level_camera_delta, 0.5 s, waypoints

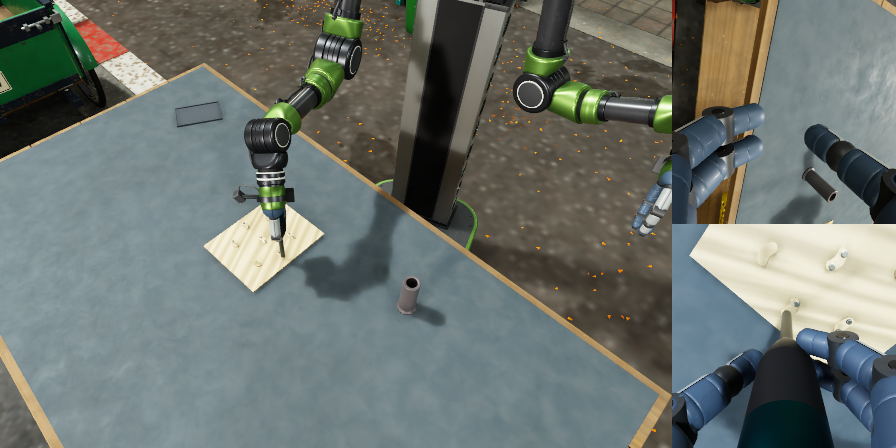R -138 868 680, 0 100 -1, -7 1 100, 22, tips 0 -21 144, 12 16 146, -12 20 146. L 612 735 584, -31 84 -45, -50 -55 -67, 26, tips 0 22 146, 12 -21 147, -12 -21 147. Base. Camera 992, 0 78 63, 100 0 0

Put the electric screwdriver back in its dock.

R500507502500500500485t500521492i500483493m500482493 L500500499500500500501t500500500i500501500m500500500 B500500500
